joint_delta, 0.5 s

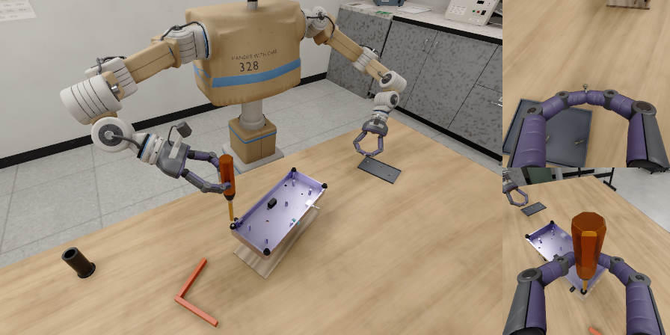R joints 88 57 -68 55 -72 39 127, 539 -366 326, 43 75 -50, 87 -49 1, 22, tips 0 -19 145, 0 19 146. L joints 38 50 -43 86 -54 1 133, 467 247 80, 36 -63 -69, -87 -50 1, 0, tips 0 6 129, 0 -5 130. Torso joints 509. Base. Camera 911 -503 717, -65 35 -68, 49 87 -2

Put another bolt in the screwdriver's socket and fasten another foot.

R500501501501500499501485t500526487i500461478 L373433572396698699390501t500498499i500504497 B500500500
